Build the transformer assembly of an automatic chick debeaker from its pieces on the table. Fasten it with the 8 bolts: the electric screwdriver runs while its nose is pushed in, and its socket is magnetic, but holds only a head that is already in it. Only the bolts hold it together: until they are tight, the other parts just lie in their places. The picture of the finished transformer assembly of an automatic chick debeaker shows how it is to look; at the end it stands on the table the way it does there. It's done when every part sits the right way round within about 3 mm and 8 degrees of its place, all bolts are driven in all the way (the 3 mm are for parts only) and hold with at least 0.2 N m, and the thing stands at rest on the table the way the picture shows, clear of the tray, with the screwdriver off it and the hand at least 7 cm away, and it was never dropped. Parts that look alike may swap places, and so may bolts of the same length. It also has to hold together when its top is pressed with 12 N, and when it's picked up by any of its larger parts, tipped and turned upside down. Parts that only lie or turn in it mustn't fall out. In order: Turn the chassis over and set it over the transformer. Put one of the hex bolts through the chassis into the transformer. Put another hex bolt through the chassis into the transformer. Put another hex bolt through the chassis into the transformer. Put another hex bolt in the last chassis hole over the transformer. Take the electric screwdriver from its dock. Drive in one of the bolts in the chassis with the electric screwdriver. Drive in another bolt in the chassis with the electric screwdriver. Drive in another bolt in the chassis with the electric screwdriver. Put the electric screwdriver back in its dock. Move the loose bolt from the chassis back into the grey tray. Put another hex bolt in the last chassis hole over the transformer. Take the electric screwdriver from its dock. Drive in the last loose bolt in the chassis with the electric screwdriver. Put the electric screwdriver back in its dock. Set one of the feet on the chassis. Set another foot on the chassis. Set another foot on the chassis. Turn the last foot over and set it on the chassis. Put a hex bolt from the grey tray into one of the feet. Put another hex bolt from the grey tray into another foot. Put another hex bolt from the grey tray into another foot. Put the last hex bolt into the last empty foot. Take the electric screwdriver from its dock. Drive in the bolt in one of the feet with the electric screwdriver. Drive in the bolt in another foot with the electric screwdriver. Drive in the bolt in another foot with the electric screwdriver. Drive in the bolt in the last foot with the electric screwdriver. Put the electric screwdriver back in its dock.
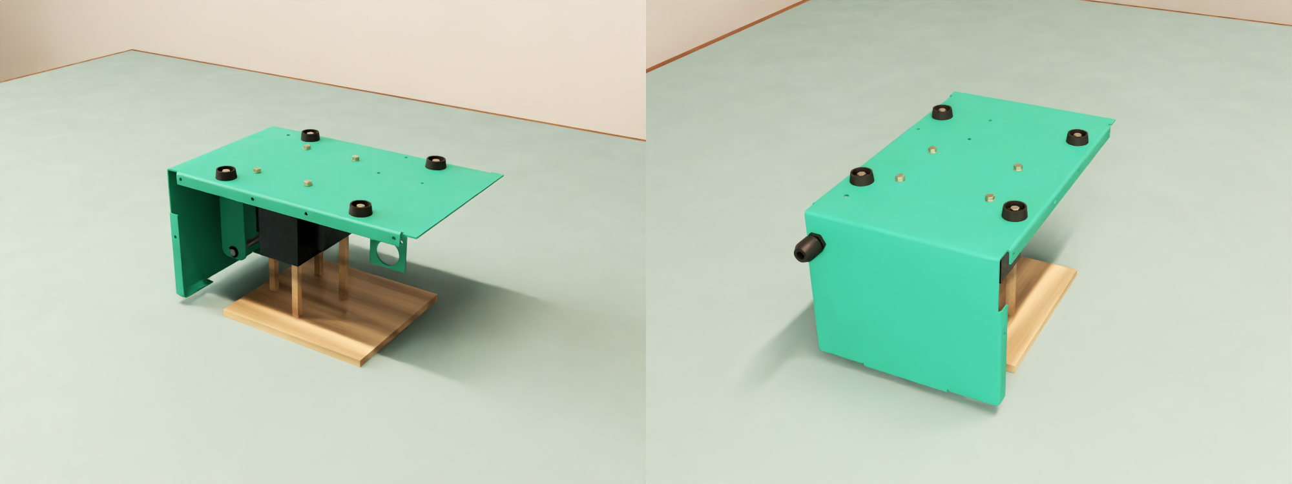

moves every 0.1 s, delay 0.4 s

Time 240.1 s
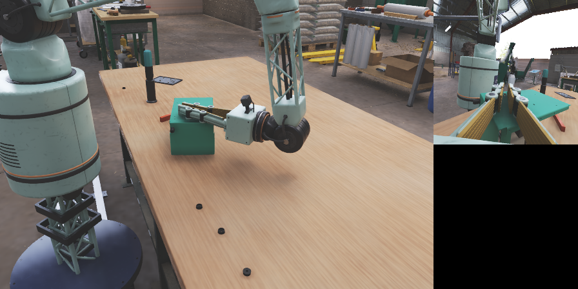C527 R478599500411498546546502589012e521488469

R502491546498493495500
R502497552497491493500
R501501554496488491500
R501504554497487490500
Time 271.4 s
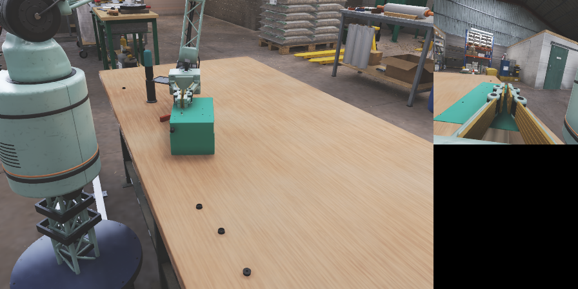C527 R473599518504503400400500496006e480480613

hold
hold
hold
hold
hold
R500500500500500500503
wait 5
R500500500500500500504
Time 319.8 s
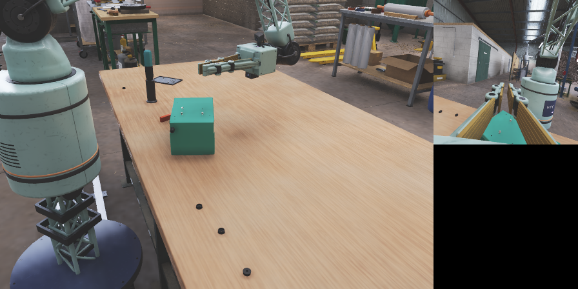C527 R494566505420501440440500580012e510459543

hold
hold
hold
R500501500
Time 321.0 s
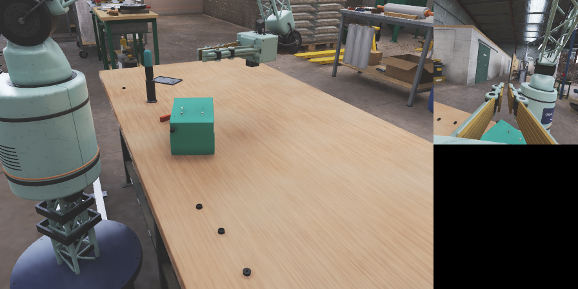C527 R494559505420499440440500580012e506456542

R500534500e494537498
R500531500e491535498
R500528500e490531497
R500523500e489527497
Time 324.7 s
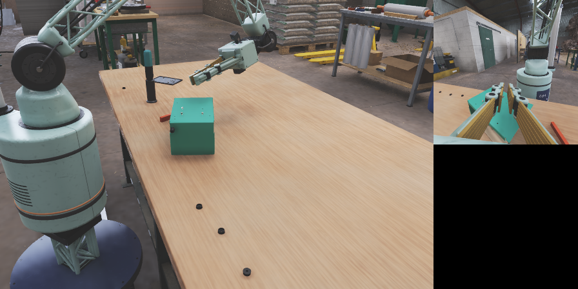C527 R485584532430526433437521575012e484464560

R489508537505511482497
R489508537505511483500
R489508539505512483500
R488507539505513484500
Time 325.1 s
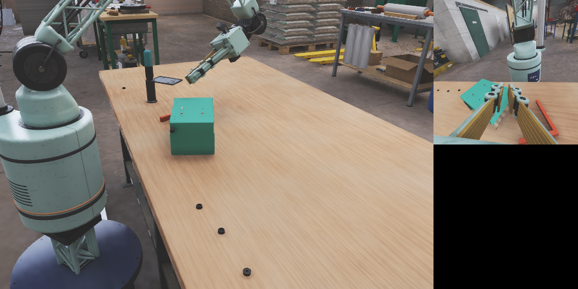C527 R479587549437549440452536580016e469451564

R488507539505514484500
R488508539505514485500
R488508540506515486500
R489508541506515487505
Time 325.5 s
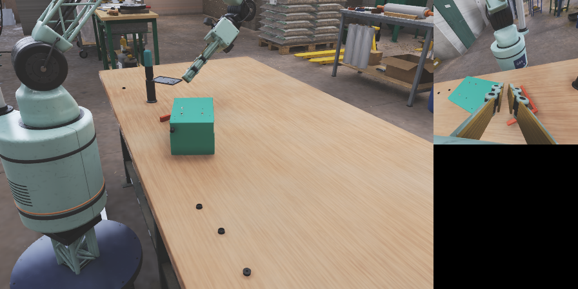C527 R475590563442564450470541586013e461445565

R488507540506516487500
R488508540506517488500
R488508540506517489497
R488508541506518490500
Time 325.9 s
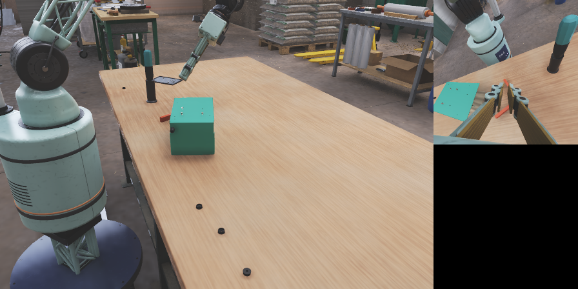C527 R470593579449578462495541591013e451438566

R487507542506518490500
R488507541506518490500
R487508541506518492500
R488508541506519492500
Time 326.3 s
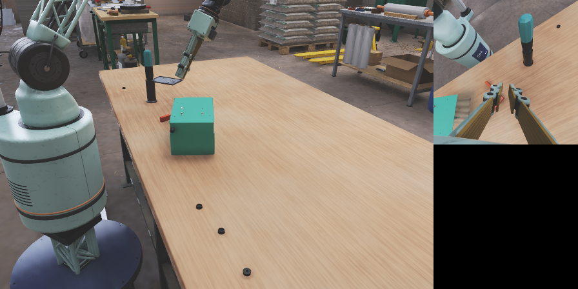C527 R464597598458588478524534591016e440432568

R488508542506519493500
R488508542506519493505
R489508542506519494500
R487507541506519495500
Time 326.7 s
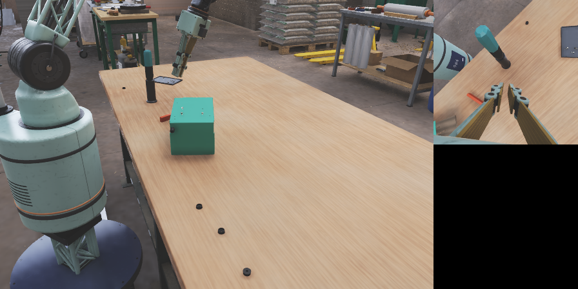C527 R459600613465593490547526585015e434430569

R487508542506519495500
R487508542506519495497
R488508543507519496500
R488508542507519496500
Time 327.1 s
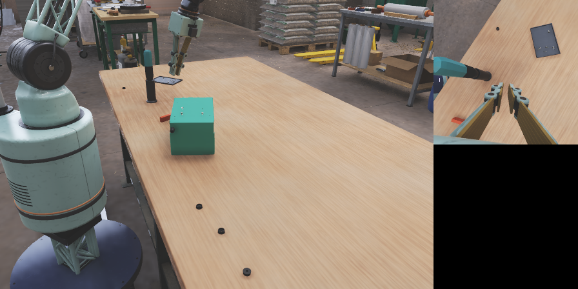C527 R454603630474596503569517570016e428429573

R488509542507519497500
R487509542507519497500
R487511543507519498500
R486514544506517498500
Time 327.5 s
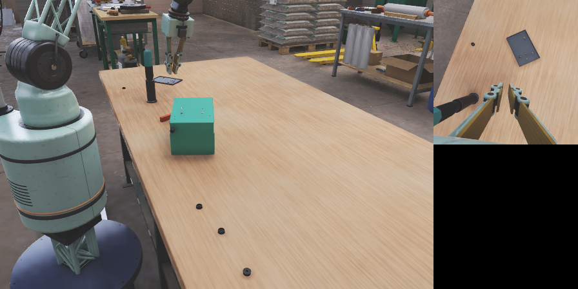C527 R448606648483597514586508550017e421429579

R487519545506514498500
R488521540505509499500
R491522530503505500500
R495521520
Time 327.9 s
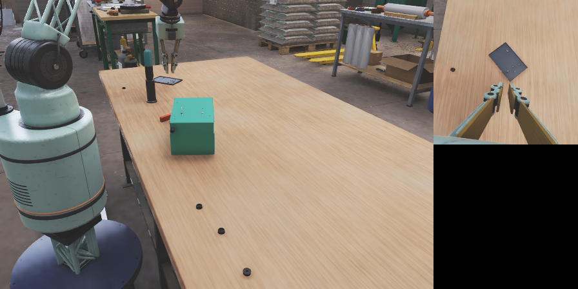C527 R442611667493596525597501523017e414433590

R497518509
R500512503501500500500
R501506501
hold
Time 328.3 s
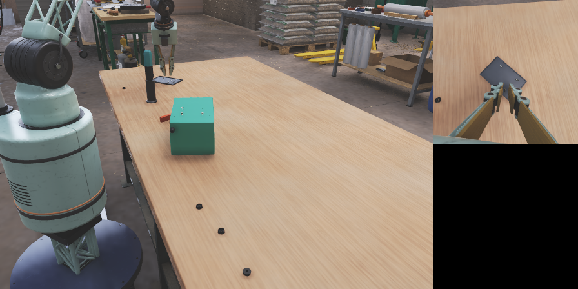C527 R438619681497596529599500511017e412438599

hold
R500500500
hold
hold
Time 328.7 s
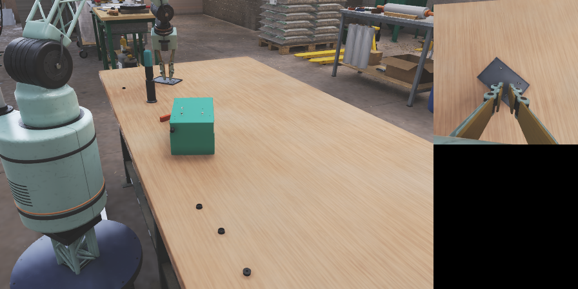C527 R437624683497596529599500511017e414442603

hold
hold
hold
hold
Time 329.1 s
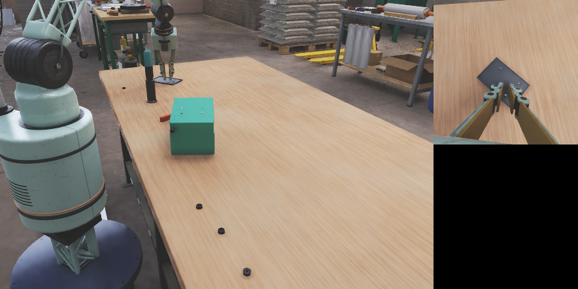C527 R437624683497596529599500511017e414442603

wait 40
R500500500500501500497
R501501499501504500507
R502503498501507499504
R503503498501508499500
R502503498500507499500
R502504499500504499500
R500505500
R500505500
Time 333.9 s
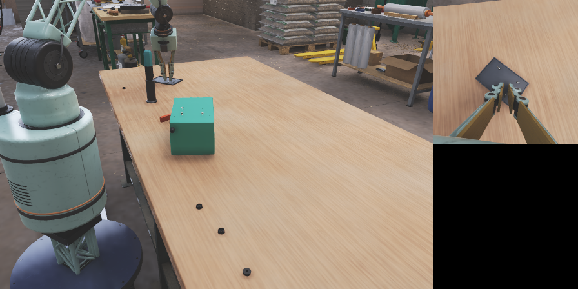C527 R438625683499595531600500504014e413442603

R500504500
R501503500
R500503500
R500500500
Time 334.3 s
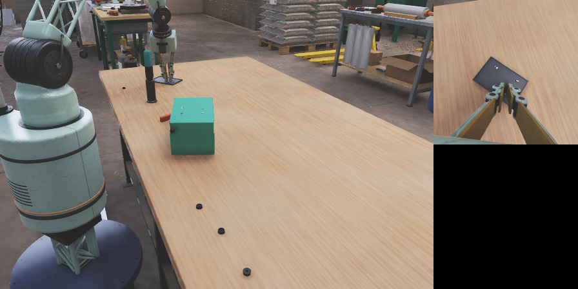C527 R438627683502595531600499499011e413443604

hold
hold
hold
hold
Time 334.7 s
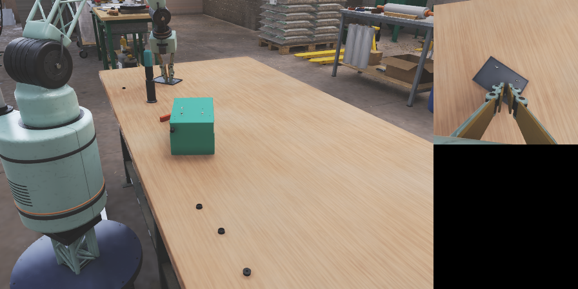C527 R438627683501595531600499499011e413443605

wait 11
R500500500500500500496
hold
hold
hold
hold
hold
hold
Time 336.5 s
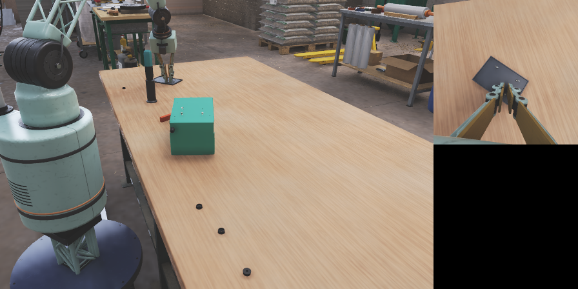C527 R438627683502595531600499499003e413443605

hold
hold
R500500500500500500507
hold
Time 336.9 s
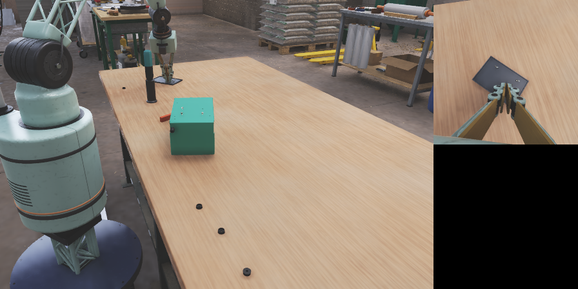C527 R438627683502595531600499499003e413443605

hold
hold
hold
hold
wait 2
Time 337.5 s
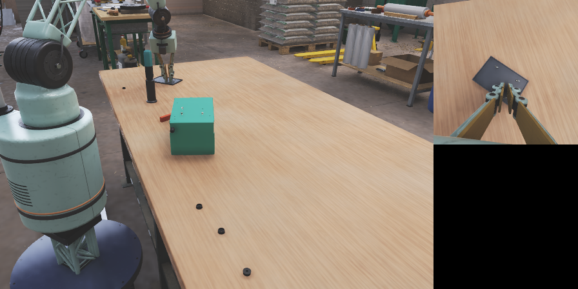C527 R438627683502595531600499499010e413443605

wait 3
R500498500
R500493500500500500507
R500489500500499500500
R500486500499498501500
hold
R500500500
R500506500
R500504500
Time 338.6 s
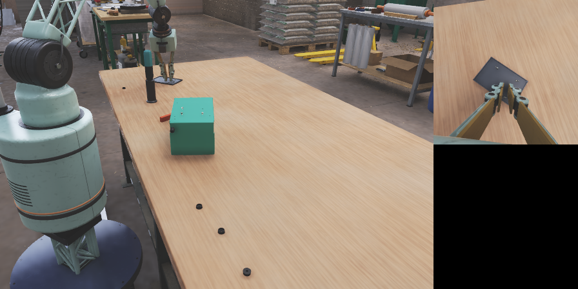C527 R438625683501595531600499500018e412442603

hold
hold
hold
hold
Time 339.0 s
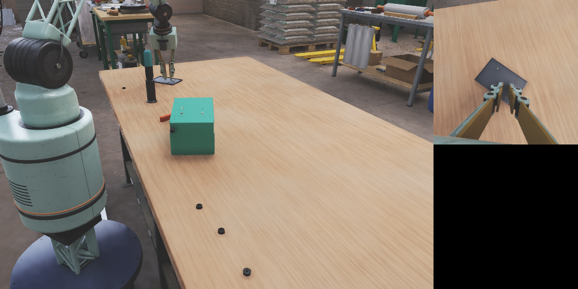C527 R438624683500595530600499501017e413441603

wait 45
R500497500500499500500
R500490501
R501487502500496500500
R501490502500490500500
R502496503499484500500
R502497504499482501500
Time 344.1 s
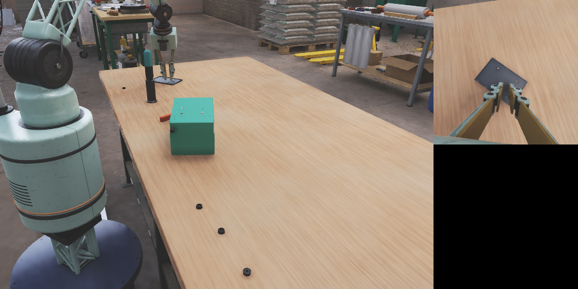C527 R438622683500595530600499502017e412441602

R502498504500481501500
R502498503500481501500
R502499504500481500500
R502500505500480500500
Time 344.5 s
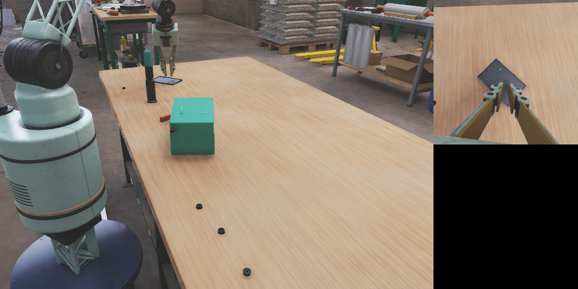C527 R439619684495596529598499521017e414440601

R502500505500481501500
R503499504500481501500
R503500504500481500500
R503501504500481500500
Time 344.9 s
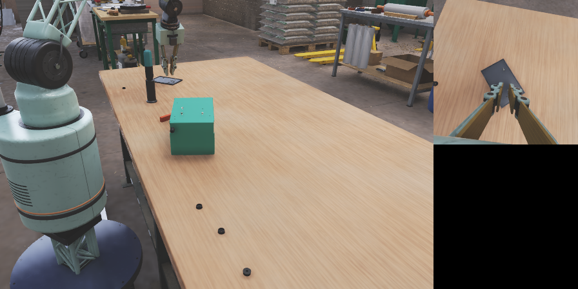C527 R440619685488596526590499544017e417442601

R502501504500481500500
R502500504500481500500
R502501504500481500500
R502502504500481500500
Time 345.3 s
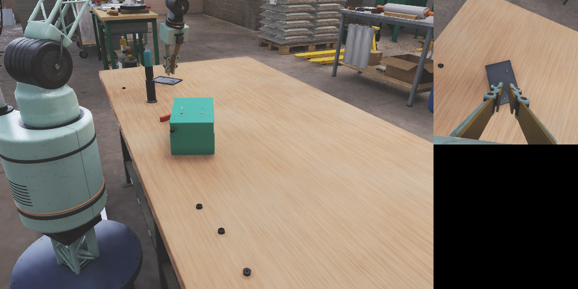C527 R441619687480596521571499570017e421446604

R503502504500481500500
R502501504500481500500
R502503503500481500500
R502503503500481500500
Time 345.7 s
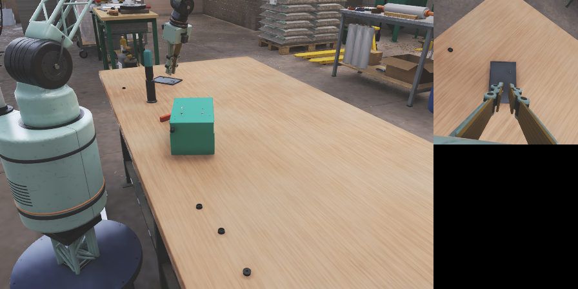C527 R442619689476596515552499585017e423449606

R502503504500482500500
R502505503500484500500
R501508502500488500500
R501510501500494500500
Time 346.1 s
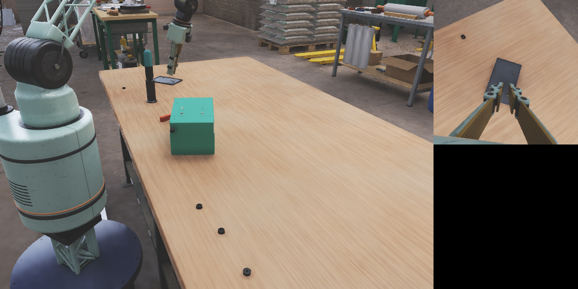C527 R443620690473596508526499597017e425454610

R500510501500498500500
hold
hold
hold
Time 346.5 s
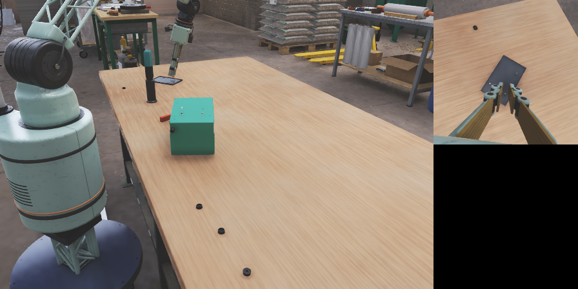C527 R443622691472596502505499600017e427459615

hold
hold
hold
hold
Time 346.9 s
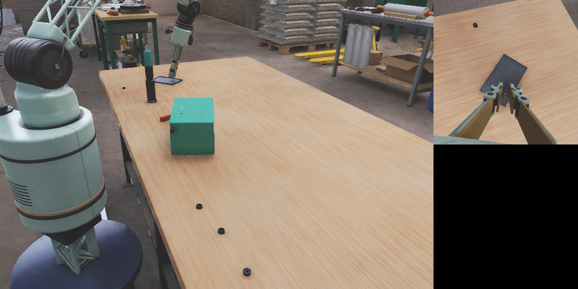C527 R443624691472596502505499600017e427460616

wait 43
R500500500500500500496
R500501500
R501502500500499501493
R501503500500499502500
R501503500500499502500
R500504500
R500504500500500501500
R500505500
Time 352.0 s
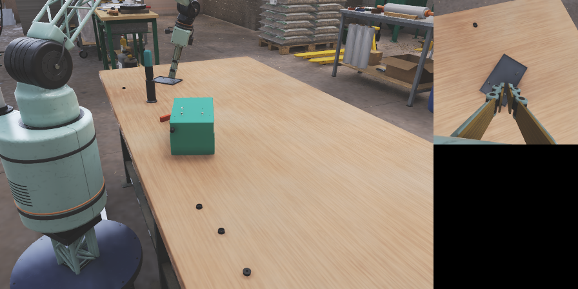C527 R443624691471596502504499600010e427460616

R500504500
R500504500
R500503500
R500502500
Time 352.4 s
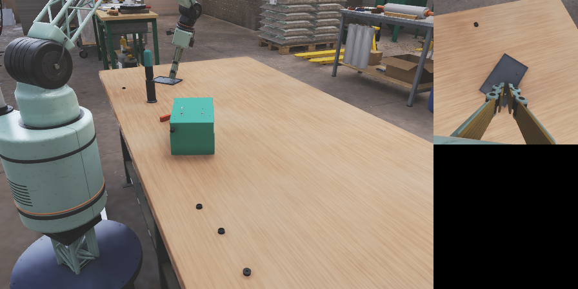C527 R443626691469595502504499600010e429462617

R500502500
R500500500
hold
hold
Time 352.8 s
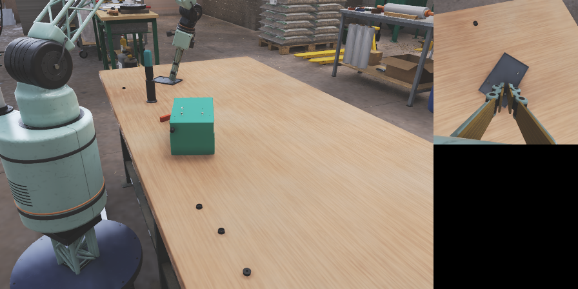C527 R444627691469595502504499600010e429463617

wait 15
R500500500501500501500
hold
R500500500501500501500
hold
hold
hold
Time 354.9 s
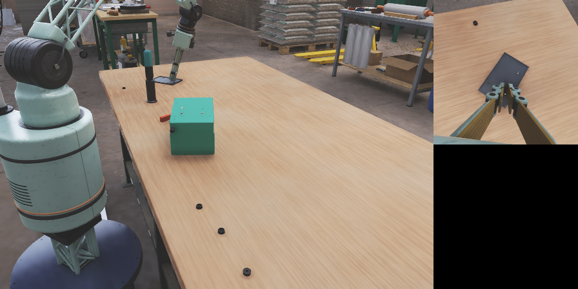C527 R443627691469595502504499600010e430463617

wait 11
R500500500500500500497
hold
hold
hold
hold
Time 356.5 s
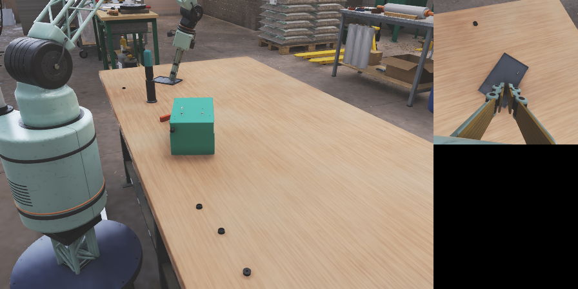C527 R443627691468595503504498600010e430463617

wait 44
R500495499
R501488498
R503479491500499501500
R505475480500497502500
R508475466500494504500
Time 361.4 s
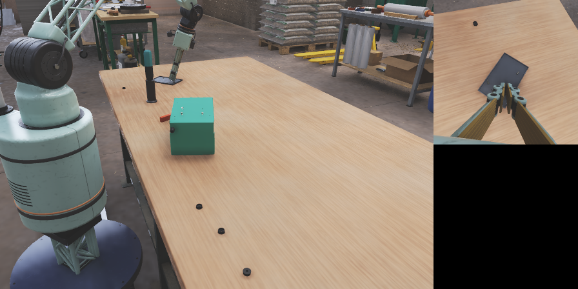C527 R443627691468595503504498600006e430463617

R511478456500491507500
R513483451498488510500
R513486449497486512500
R513489449496484513500
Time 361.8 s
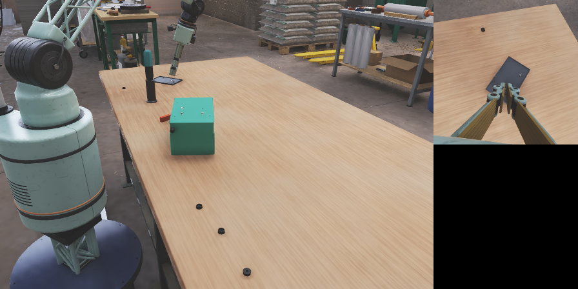C527 R445619686467594503501498600006e430458612

R513490448496483513500
R513491448495483513500
R513491448493483513500
R514491449492483512500
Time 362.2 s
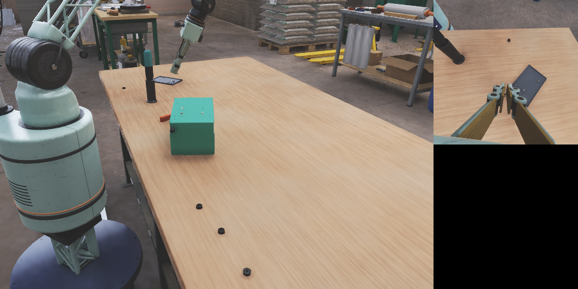C527 R450612666455589496485497599006e437453602

R513492449492483511500
R513491447492483511500
R513491447491483511500
R514492448490483511500
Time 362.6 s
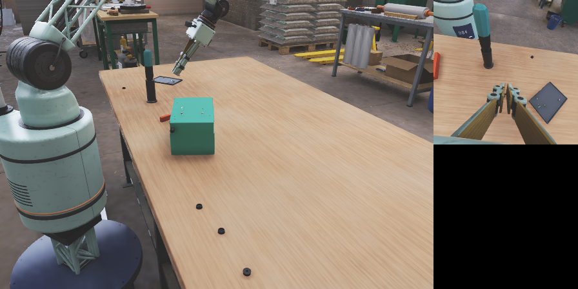C527 R455607644444580481463497593006e447456598

R513492449489482510500
R514491448489482510500
R514490448489482509500
R514491448488482508500
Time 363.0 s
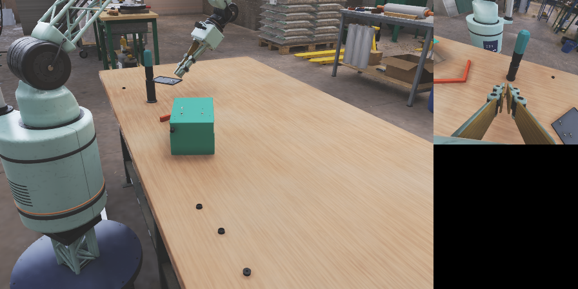C527 R461603620439568459442497581006e455461596

R513491449488482508500
R514491449488482507500
R514491448487482506500
R514491448487482506500
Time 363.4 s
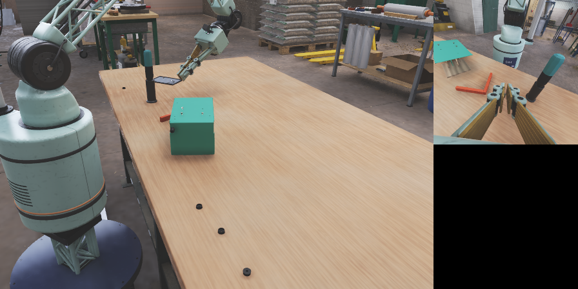C527 R467600601442556441427497569006e459464596

R514491449487481505500
R514490449487481504500
R514490449487482504500
R515491449487482503500
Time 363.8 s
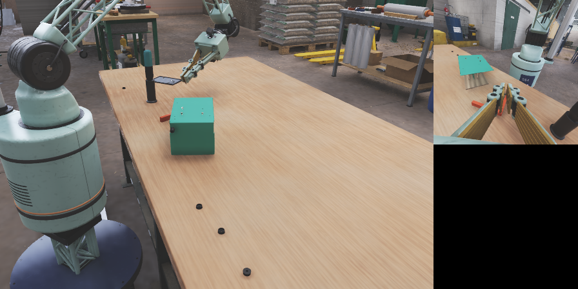C527 R473596577454539420413499549006e461467596

R515491449486482503500
R514492450486482502500
R515494449487482501500
R514496449489484500500
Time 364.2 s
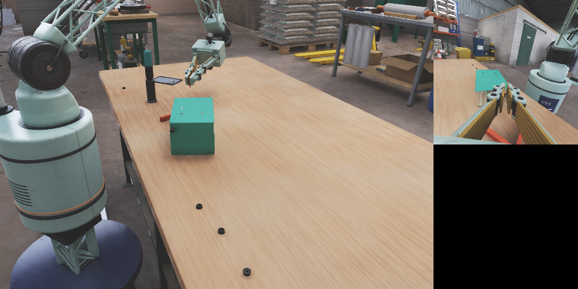C527 R478592558470525408405499531006e462467597

R514499450491486500500
R512506457494490500500
R509513467497494500500
R506517481
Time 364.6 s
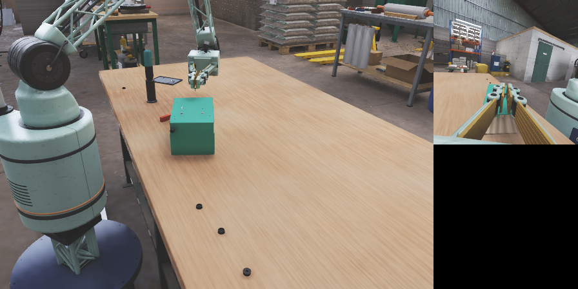C527 R484589536491506401400501509006e465470597

R503517492
R501512498500499501500
R500506500
hold
